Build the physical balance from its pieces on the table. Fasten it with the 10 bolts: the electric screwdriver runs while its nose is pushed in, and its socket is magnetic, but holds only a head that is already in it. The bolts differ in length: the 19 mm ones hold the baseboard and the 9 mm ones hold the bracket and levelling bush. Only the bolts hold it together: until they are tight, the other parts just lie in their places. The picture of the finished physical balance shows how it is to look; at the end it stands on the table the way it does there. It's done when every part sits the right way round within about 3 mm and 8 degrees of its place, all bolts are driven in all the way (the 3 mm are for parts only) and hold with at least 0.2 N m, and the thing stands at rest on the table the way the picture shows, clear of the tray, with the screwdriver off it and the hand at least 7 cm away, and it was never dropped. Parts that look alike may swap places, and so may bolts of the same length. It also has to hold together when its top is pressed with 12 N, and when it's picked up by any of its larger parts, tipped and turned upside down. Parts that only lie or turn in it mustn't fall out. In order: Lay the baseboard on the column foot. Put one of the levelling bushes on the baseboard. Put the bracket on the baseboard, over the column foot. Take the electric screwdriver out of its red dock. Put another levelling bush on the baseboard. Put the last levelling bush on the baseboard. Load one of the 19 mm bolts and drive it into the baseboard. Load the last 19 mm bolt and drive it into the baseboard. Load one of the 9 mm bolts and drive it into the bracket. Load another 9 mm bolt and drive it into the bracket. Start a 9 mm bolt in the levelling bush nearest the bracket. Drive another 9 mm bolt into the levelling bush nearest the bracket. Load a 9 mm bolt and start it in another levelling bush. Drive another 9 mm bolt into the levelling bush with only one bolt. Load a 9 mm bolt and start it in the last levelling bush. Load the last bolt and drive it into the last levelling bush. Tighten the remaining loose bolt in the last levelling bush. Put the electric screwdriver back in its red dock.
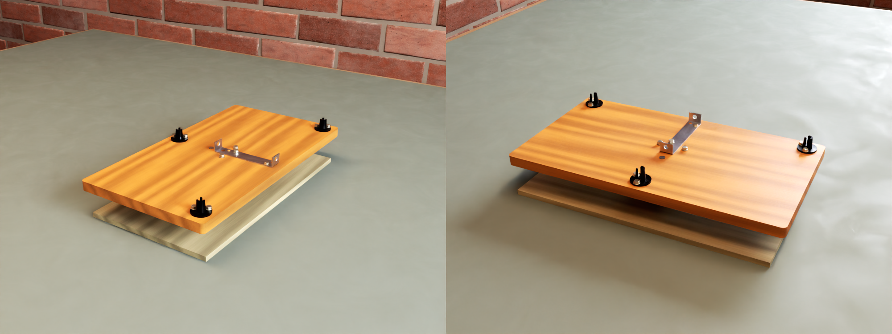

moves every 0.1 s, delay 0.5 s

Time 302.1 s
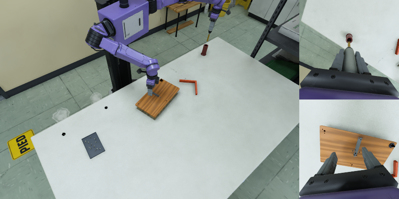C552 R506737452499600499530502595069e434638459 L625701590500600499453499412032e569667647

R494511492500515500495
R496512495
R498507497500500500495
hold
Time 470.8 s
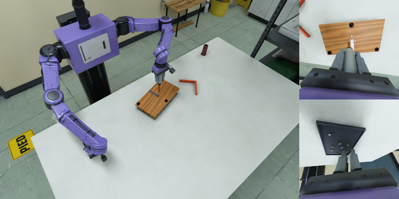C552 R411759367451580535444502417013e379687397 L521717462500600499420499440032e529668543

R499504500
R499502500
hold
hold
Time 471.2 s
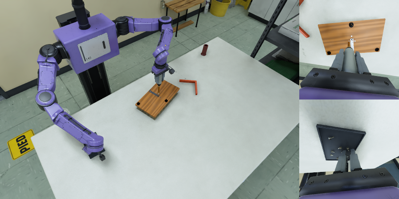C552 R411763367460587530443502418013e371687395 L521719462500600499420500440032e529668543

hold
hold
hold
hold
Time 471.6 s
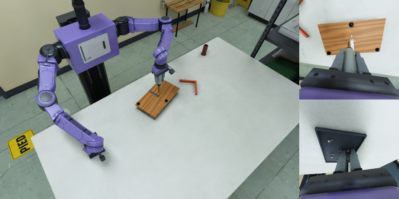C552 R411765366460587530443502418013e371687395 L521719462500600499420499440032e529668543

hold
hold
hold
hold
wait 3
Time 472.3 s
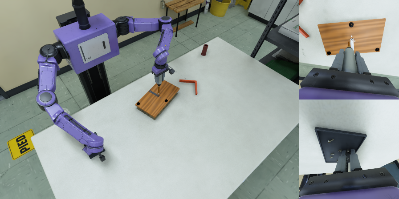C552 R411765366460587530443502418013e371688396 L521719462500600499420499440032e529668543

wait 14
R500500501500500500497 L500499500
hold
L500500500
R500500500500500499497 L500501500
L500502500
L500502500
L500502500
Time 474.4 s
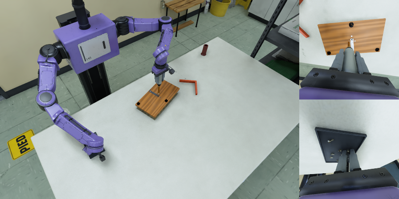C552 R411765367460587530443502418009e371688395 L521719462500600499420499440032e529668543

L500502500
L500502500
L500502500
hold
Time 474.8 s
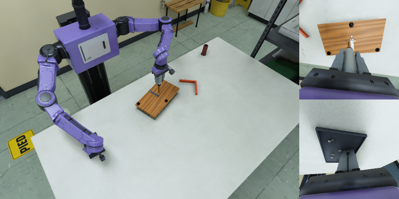C552 R411765367461587530443503418007e370688395 L521720462500600499420499440032e529668543

L500501500
hold
hold
L500500500
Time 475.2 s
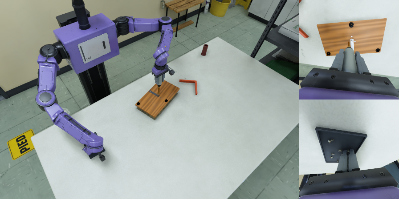C552 R411765367461587530443503418007e370688395 L521721462500600499420499440032e529669543

hold
hold
hold
hold
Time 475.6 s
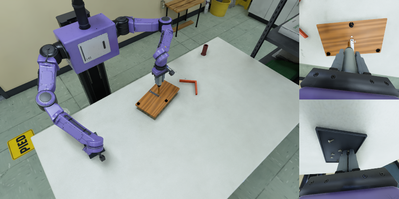C552 R411765367461587530443503418007e370688395 L521721462500600499420499440032e529669543

hold
hold
hold
hold
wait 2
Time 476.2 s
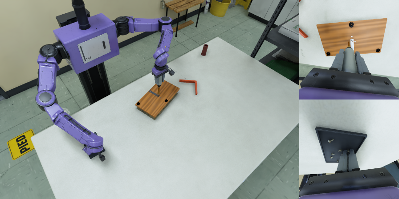C552 R411765367461587530443503418007e370688395 L521721462500600499420499440032e529669543

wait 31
R500497500
R500489501 L500502500
R503483506
R510485520 L500503500
R519491535
R525496545500500501500
R528498549e506500501 L500503500
R528500549
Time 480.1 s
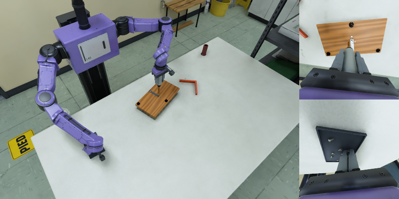C552 R411764367461587530443503418007e370687395 L521721462500600499420499440032e529669543

R526503546
R521510536
R514515524
R507516511
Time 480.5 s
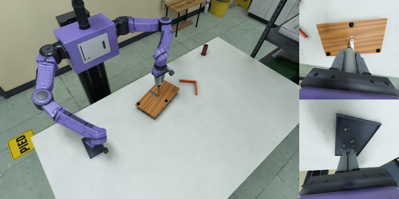C552 R417759377461587530443502418007e368683394 L520721462500600499420500440032e529669543

R502513503 L501502499
L501500500
R500503500500500500507 L501499500
hold
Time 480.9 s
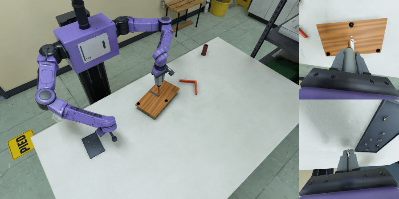C552 R426761393460587529443502418007e372684395 L520722462500600499420500440032e529669543

hold
hold
hold
hold
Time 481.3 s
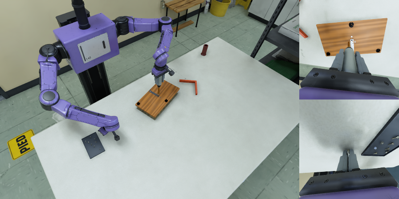C552 R428765396460587530443502418007e374687396 L521721462500600499420500440032e529669543

R500498500
R500494500500500499500
R500491501498500497500
R500493500495500492500e479498496
R499497500491500487500
R499500500488500483500
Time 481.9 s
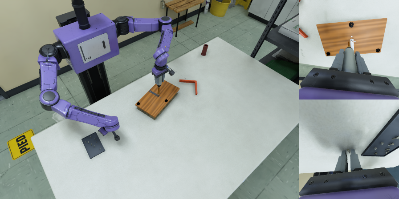C552 R428766396460587530443502418014e374687396 L521721462500600499420499440032e529669543

R499499500486500480500
R499499501486500479500
R499499501487500480500e458502503
R500499501490500485500
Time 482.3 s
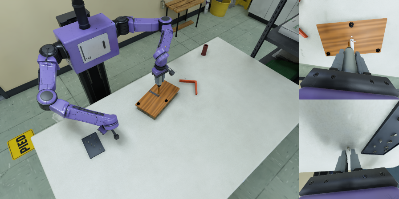C552 R428763396464589527443502418014e371685395 L521721462500600499420499440032e529669543

R500499500493500489500
hold
hold
hold
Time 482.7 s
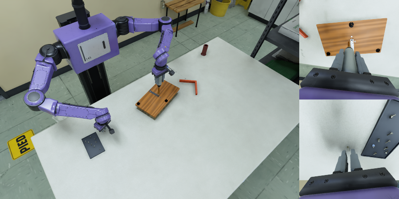C552 R428763396486598512444502417014e356685394 L521721462500600499420499440032e529669543

hold
hold
hold
hold
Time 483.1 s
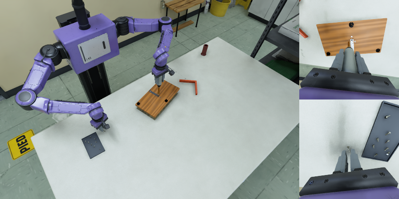C552 R428763396501600501444502417014e347685396 L521721462500600499420499440032e529669543

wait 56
R500501500 L500501500
R500505501500499500500 L500502500
R499510501 L500503500
R499512501 L500504500
R499511500 L500504500
R500508500
R501505500
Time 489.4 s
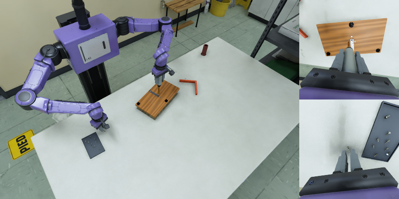C552 R428763396502600502444502417014e346685396 L521721462500600499420499440032e529669543

hold
hold
hold
hold
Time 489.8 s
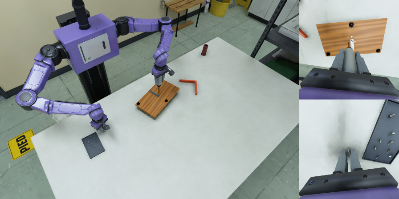C552 R428767396501600502445502417014e347687396 L520722462500600499420500440032e529669543

R500500500
hold
L500500500
L500499500
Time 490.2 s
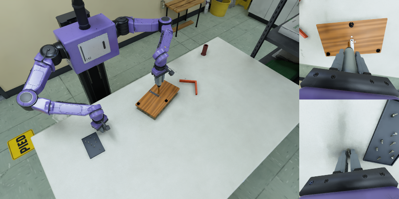C552 R428768396502600502445502417014e347687396 L520722462500600499420500440032e529669543

L500499500
hold
hold
hold
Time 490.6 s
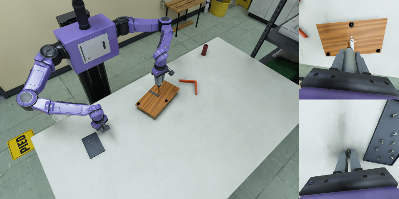C552 R428768396502600502445502417014e347687396 L520722462500600499420500440032e529669543

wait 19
L500502500
R499500500500500500497 L500503500
R499500500500500500496 L500504500
R500500500
R501500500500500500497
hold
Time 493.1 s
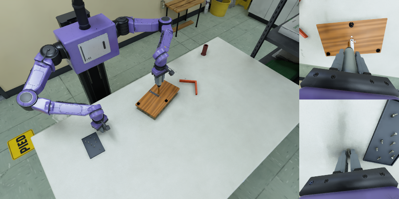C552 R428768396501600502445502417014e347687396 L520721462500600499420500440032e529669543

R500500500500500500497
hold
L500503500
R500500499500500500509
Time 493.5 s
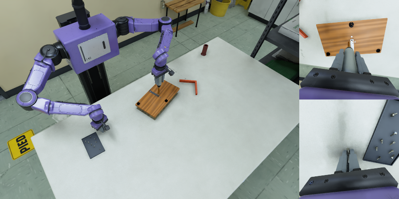C552 R428768396502600502445502417002e347687396 L520722462500600499420500440032e529669543

hold
hold
R501500500
hold
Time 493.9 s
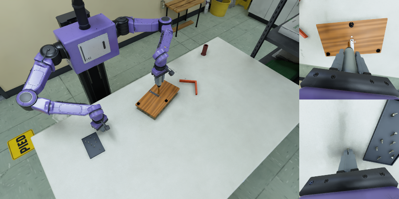C552 R427768396502600501445502417002e347687396 L520722462500600499420500440032e529669543

hold
hold
L500503500
hold
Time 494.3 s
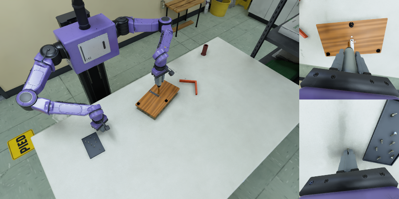C552 R427768396502600501445502417003e347687396 L520722462500600499420500440032e529669543

hold
L500504500
hold
hold
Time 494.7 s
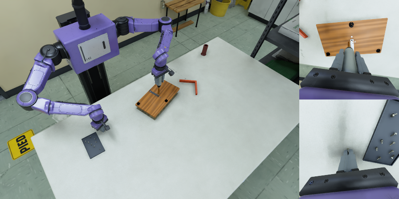C552 R428768396502600501445502417003e347687396 L520722462500600499420500440032e529669543

hold
hold
hold
hold
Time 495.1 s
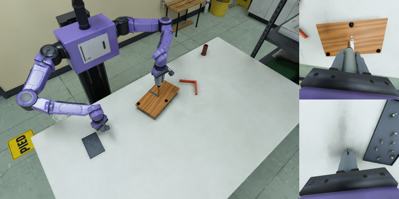C552 R428768396502600501445502417003e347687396 L520722462500600499420500440032e529669543

R500500500
L500503500
hold
L500504500
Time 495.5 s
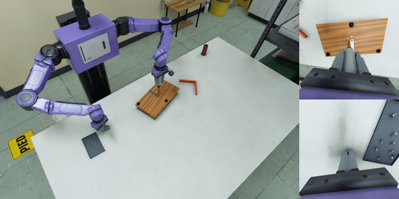C552 R428768396502600501445502417003e347687396 L520722462500600499420500440032e529669543

hold
hold
hold
hold
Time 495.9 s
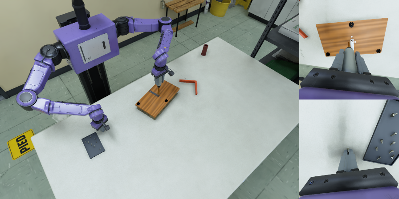C552 R428768396502600501445502417003e347687396 L520723462500600499420500440032e529669543

hold
hold
L501503500
hold
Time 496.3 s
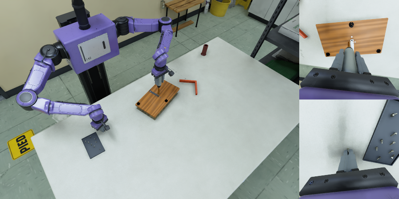C552 R427768396502600501445502417003e347687396 L520723462501600499420500440032e529670543

L500503499
hold
L500503500
L500503500
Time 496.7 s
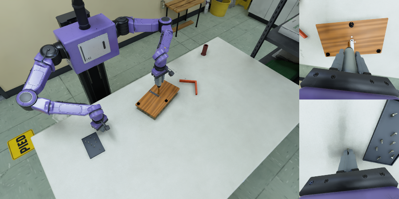C552 R427768396502600501445502417003e347687396 L520723462500600499420500440032e529670543

hold
hold
L500503500
hold
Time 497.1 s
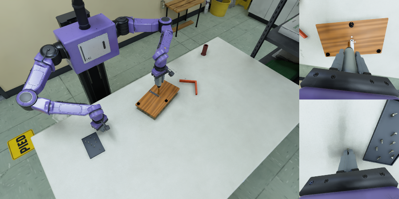C552 R428768396502600501445502417003e347687396 L520723462500600499420500440032e529670543

hold
L500503500
hold
hold
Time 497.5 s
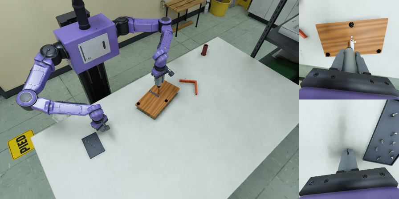C552 R428768396502600501445502417003e347687396 L520723462500600499420500440032e529670543

hold
hold
hold
hold
